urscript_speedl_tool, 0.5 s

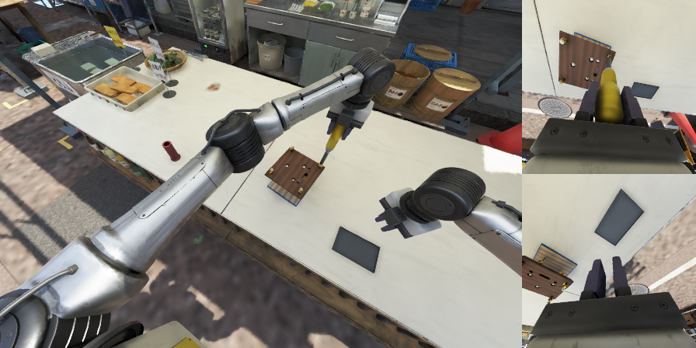R 331 454 135, 0 100 0, 26 0 -97, 15. L 235 378 392, 0 100 1, 87 1 -49, 34. Base. Head 30 58. Camera 683, 0 85 53, 100 0 0

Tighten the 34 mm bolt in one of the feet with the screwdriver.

speedl(in_tool([0.000, 0.000, 0.000, 0.00, 0.00, 0.00]), a=5) # right
rq_move(214) # right
speedl(in_tool([0.001, 0.000, 0.009, 0.00, 0.00, 0.00]), a=5) # left
rq_move(254) # left
set_base([0.000, 0.000, 0.000])
set_head([0.00, 0.00])
